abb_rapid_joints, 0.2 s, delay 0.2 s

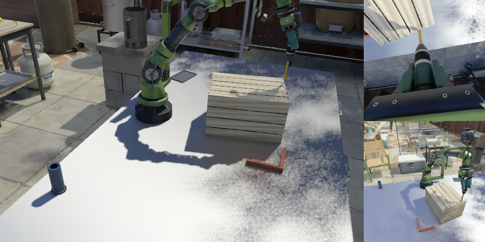R joints -18 30 2 49 -36 93 -9, 542 158 359, 41 1 -91, -1 100 0, 39. Camera 542 -1176 745, -28 81 -51, 94 34 3
MoveAbsJ [-18.4,30.2,1.5,48.6,-36.5,93.3,-9.0], vmax, fine, tool0;
g_MoveTo 38.7;

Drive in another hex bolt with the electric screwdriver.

MoveAbsJ [-17.7,29.9,1.5,49.3,-36.1,92.8,-9.4], vmax, fine, tool0;
g_MoveTo 0.0;
